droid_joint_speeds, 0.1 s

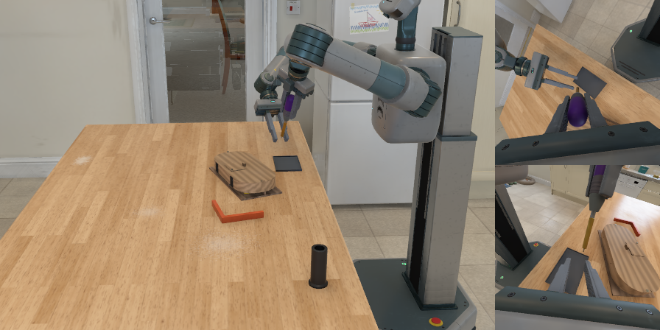R joints 100 60 -118 120 -44 43 -79, 452 -146 854, -18 75 -64, 96 28 6, 34. L joints 118 26 -102 131 -85 49 -31, 434 -51 983, 12 -46 -88, -64 64 -42, 34. Torso joints 594. Base. Camera 646 1947 1562, -3 -93 -36, -100 4 -1

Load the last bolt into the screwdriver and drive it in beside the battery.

[0.36, -0.34, -0.24, 0.27, -1.11, -0.50, -0.05, 0.72, 0.05, -0.10, -0.22, -0.60, 0.55, 0.34, 0.41, 0.81, 0.022, 0.000, 0.000, 0.00]
